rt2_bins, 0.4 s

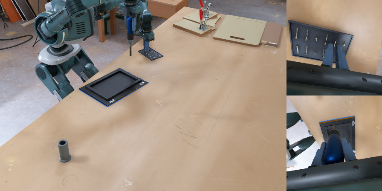R 420 -9 297, 0 -1 -100, 99 -17 0, 35. L 364 283 29, 0 0 -100, -91 42 0, 8. Base. Camera 1247 -1395 991, -39 72 -58, 88 48 2

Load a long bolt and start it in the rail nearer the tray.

0 128 128 128 128 128 128 255 127 125 118 128 128 126 234 128 128 128
